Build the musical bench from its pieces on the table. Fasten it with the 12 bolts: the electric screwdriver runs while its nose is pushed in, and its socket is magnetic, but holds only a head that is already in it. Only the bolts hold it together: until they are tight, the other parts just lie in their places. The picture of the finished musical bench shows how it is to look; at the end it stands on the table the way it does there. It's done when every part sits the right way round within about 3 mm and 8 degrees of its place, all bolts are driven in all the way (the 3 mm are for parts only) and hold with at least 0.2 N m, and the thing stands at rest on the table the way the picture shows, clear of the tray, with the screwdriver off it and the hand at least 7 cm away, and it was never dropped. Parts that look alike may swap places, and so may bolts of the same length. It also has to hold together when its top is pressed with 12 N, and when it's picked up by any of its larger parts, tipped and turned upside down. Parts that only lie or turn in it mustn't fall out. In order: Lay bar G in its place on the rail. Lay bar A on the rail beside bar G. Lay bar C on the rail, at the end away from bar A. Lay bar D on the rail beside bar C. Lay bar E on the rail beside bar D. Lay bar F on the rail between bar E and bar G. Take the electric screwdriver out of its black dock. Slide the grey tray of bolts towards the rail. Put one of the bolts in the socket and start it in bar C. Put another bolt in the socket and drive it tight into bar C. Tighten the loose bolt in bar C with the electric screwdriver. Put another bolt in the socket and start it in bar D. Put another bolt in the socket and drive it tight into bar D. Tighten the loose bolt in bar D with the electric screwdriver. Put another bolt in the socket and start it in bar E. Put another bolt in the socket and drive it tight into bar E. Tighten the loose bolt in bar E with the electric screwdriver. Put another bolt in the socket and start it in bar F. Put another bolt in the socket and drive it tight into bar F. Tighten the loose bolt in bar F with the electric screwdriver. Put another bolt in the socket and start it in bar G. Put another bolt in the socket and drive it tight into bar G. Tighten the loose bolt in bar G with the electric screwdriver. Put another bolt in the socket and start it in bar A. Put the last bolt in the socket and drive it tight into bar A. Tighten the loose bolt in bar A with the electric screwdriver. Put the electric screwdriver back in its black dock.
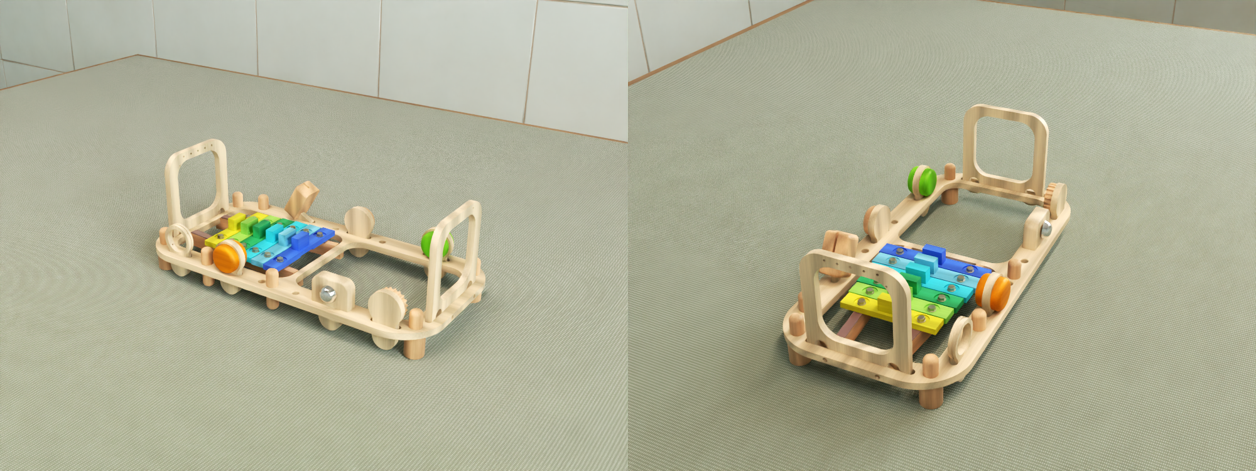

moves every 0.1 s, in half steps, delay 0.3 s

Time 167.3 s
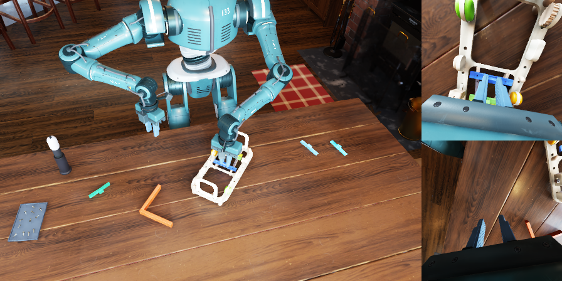C546 R446737480502600503577500436031e378674508 L518765461499600499411500546017e569693515

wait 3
L500498500
L500496500
L500494498
L500488498
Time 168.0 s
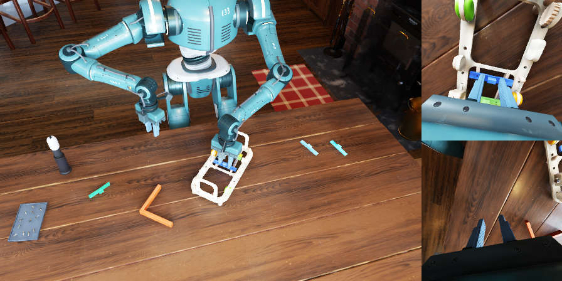C546 R446737480502600503577500436031e378674508 L518765461499600499411500546031e569693515

L500478500500500500540
L502464502500500500540
L507452503500502500540
L517444505500504500540
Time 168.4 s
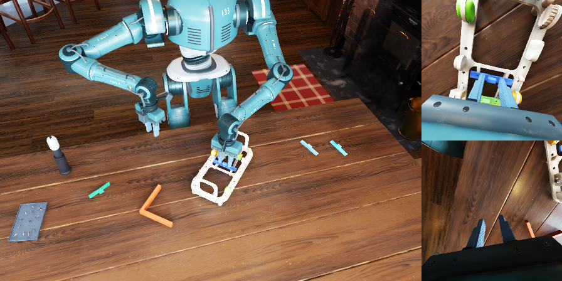C546 R446737480502600503577500436031e378674508 L518763460499600499411500546031e569693515

L532442510502504500540
L552448518502506500540
L570458525500510500540
L585468529500514500500e582478533
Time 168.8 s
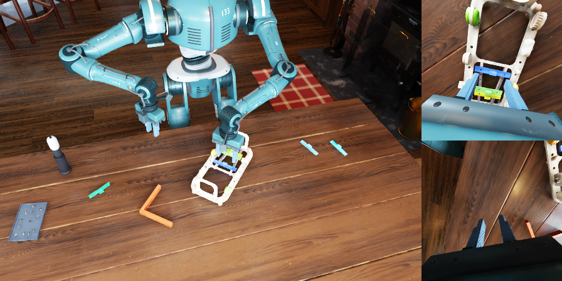C546 R446737480502600503577500436031e378674508 L520754461499600499412500547061e573689514

L595476531502514500500
L600482532502514500500
L602488533502514500500
L602494533500516500500
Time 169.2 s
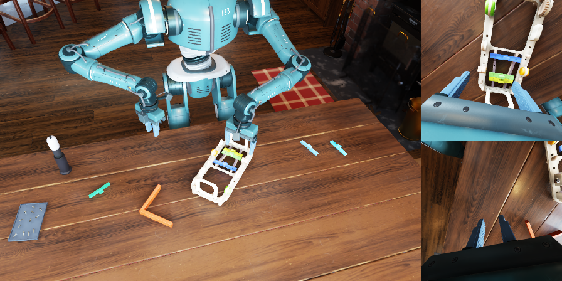C546 R446737480502600503577500436031e378674508 L534745466499600499415500553097e588685519

L602504533500516500500
L600514534502514500500
L600522532502514500500e550490562
L597528528500514500500
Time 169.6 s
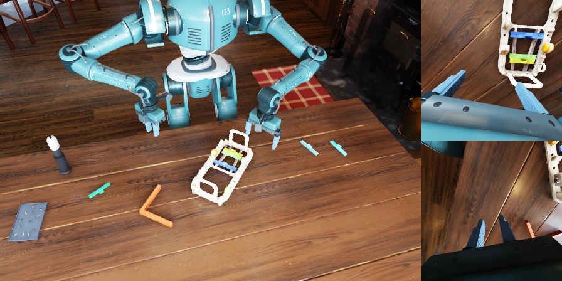C546 R446737480502600503577500436031e378674508 L555742473499600499422500562110e604682531

L599532530500514500500
L600534534500514500500
L601536536500514500500
L598540532500514500500
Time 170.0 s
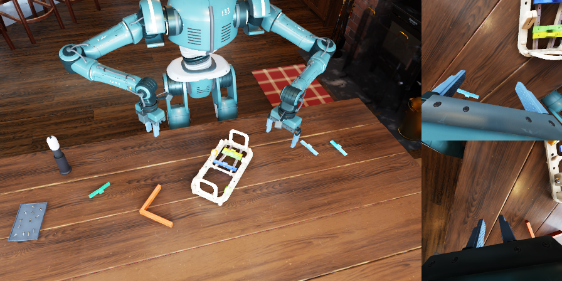C546 R446737480502600503577500436031e378674508 L576746480499600500429500570110e615681544

L593540529500514500500
L580534525500512500500
L567528522500510498500e511492526
L548520517500508498500
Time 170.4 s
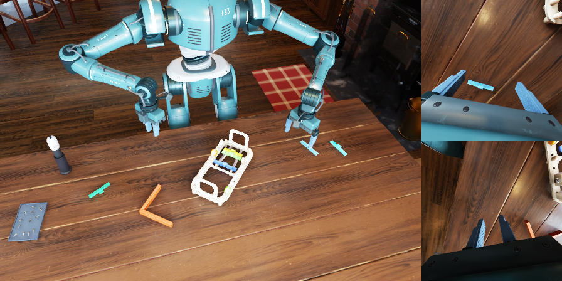C546 R446737480502600503577500436031e378674508 L596753487499600500437499577110e621680557

L531510510
L513504504500502500500
hold
L500500500
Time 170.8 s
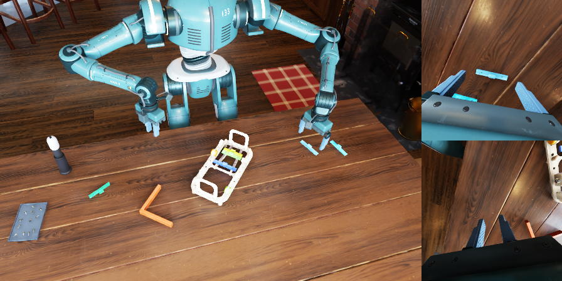C546 R446737480502600503577500436031e378674508 L611760492499600500443500582110e623680563

hold
hold
hold
hold
hold
